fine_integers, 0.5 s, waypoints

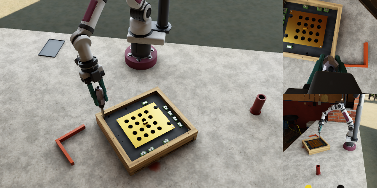R 456 -86 165, 24 25 -94, 70 -71 -1, 29. Camera 1135 169 966, -67 -10 -73, -15 99 0
45602,-8590,16518,-27401,-11149,-4891,2919

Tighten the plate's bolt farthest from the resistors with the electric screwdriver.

45516,-8679,17160,-27489,-11230,-4721,0
